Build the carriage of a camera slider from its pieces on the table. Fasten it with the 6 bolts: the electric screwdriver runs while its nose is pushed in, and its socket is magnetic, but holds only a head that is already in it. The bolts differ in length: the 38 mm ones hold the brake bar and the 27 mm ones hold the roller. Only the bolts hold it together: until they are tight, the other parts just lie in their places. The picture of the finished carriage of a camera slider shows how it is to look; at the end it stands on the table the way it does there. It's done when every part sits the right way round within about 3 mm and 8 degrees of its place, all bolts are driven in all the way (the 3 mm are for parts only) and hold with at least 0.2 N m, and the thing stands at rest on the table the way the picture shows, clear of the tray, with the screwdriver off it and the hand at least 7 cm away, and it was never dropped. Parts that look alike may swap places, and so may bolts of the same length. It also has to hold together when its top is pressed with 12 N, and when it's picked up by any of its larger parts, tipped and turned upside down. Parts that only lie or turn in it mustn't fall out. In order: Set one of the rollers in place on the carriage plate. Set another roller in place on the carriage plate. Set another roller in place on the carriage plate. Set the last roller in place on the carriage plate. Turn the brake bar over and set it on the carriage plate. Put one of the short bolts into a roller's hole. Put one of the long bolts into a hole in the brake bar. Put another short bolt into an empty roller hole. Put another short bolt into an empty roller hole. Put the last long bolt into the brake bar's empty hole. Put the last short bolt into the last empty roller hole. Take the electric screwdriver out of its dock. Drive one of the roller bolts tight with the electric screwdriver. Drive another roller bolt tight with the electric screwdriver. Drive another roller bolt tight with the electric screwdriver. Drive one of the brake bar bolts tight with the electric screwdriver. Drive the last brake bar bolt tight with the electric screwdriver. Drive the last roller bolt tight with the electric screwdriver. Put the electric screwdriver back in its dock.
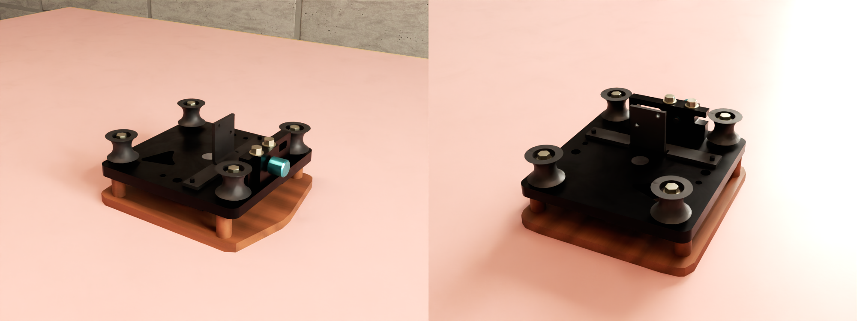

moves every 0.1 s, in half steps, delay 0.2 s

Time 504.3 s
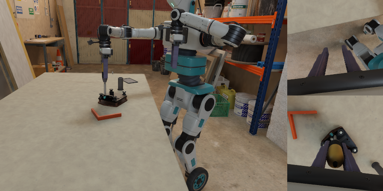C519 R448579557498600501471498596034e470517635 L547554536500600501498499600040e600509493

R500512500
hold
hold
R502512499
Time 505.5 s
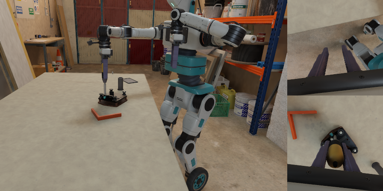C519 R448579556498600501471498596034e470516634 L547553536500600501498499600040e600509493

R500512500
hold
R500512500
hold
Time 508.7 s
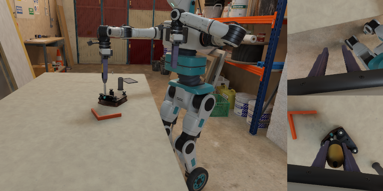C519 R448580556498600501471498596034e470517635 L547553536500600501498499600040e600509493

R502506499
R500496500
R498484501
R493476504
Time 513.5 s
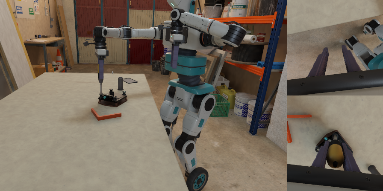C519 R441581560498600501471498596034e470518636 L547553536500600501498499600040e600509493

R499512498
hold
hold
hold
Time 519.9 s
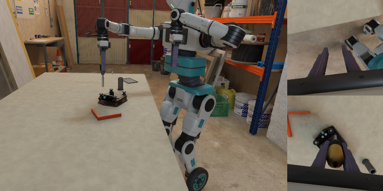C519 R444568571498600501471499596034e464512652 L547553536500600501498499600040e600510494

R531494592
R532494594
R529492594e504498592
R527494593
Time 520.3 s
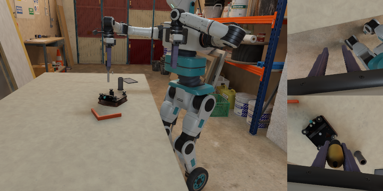C519 R450566591498600500471499596034e462513674 L547554536500600501498499600040e600510494

R525494591
R525494591
R528492588
R528494585
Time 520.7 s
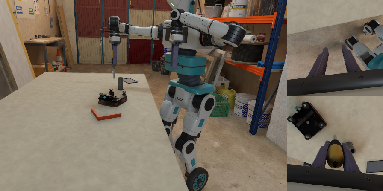C519 R457565611498600500471499596034e466513694 L547554536500600501498499600040e600509493

R524494575
R517496558
R511496541
R505496525
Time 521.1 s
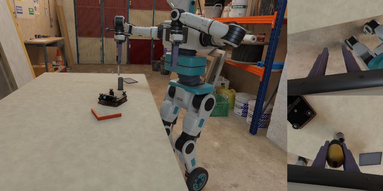C519 R462564627498600500471499596034e471514707 L547554536500600501498499600040e600509493

R502496513
R502498506
hold
hold
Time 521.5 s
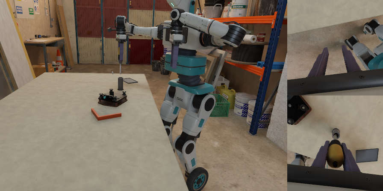C519 R463564634498600501471499596034e475514713 L547554536500600501497499600040e600509493

hold
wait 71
R501502502
R499510503
R499520503
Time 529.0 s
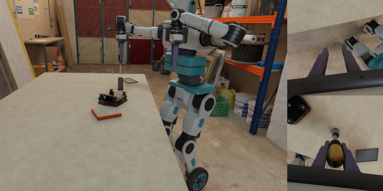C519 R464564634498600501471499596034e475514713 L547554536500600501498499600040e600509493

R501528504502500499500
R501536504
R499540503
R499546503
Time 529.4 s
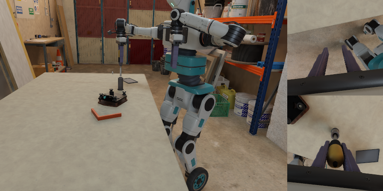C519 R464571635499600502471498596034e476516714 L547554536500600501498499600040e600509493

R498552501
R500556500
R500554500e502506503
R500544500
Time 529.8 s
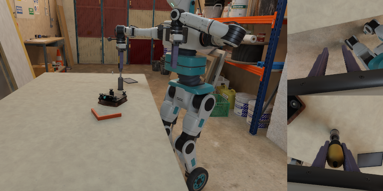C519 R463581635499600502471498596034e476518715 L547554536500600501498499600040e600509493

R500536500
R500528500
R499518498
R500508500
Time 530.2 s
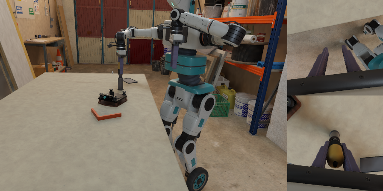C519 R463591635499600502471498596034e477520715 L547554536500600501498499600040e600509493

R501504502
hold
hold
hold
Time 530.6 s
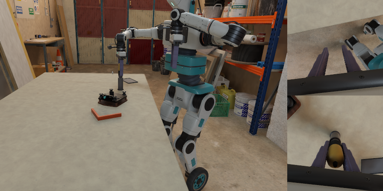C519 R463593635499600501471499596034e477521715 L547554536500600501498499600040e600509493

hold
hold
hold
R499500503
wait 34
R499502503500500500522
hold
hold
R499502503503500501500
hold
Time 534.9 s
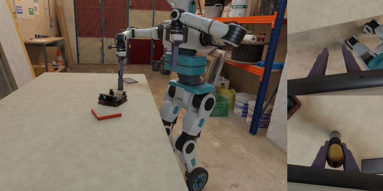C519 R463593635499600501471499596038e477521715 L547554536500600501498499600040e600509493

hold
hold
hold
hold
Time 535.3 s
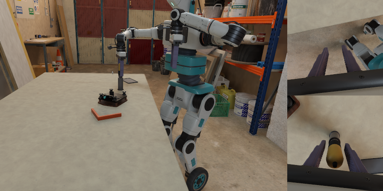C519 R463593635499600502471498596056e477521715 L547554536500600501498499600040e600509493

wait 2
R500496500
R500492500
R502484499
R502472499
R500458500
R501448502
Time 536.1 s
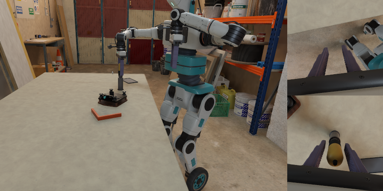C519 R464591635499600502471498596056e477520715 L547554536500600501498499600040e600509493

R499438503
R498432501
R497432499
R502438499
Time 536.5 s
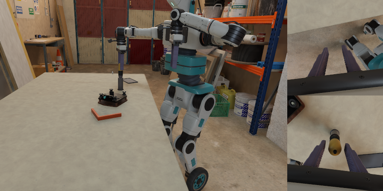C519 R463578635498600501471498596056e477517715 L547554536500600501498499600040e600509493

R503450501
R500462500
R497476499
R497490499e499490498
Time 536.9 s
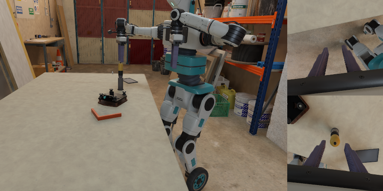C519 R464566635499600502471498596056e476515714 L547554536500600501498499600040e600509493

R500496500
R500498500
hold
hold
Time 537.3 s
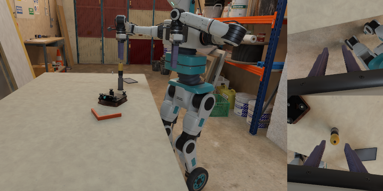C519 R464563635499600502471498596056e475513714 L547554536500600501498499600040e601508493

hold
hold
hold
hold
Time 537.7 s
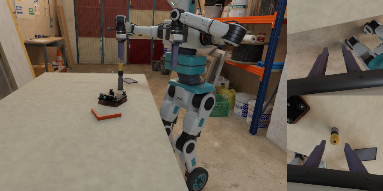C519 R463563635499600502471498596056e475513713 L547554536500600501498499600040e601508493

hold
hold
hold
hold
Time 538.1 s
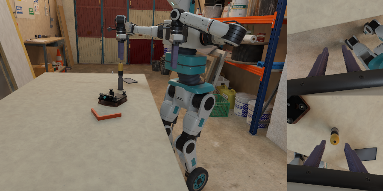C519 R463563635499600502471498596056e475513713 L547554536500600501498499600040e601508493

done
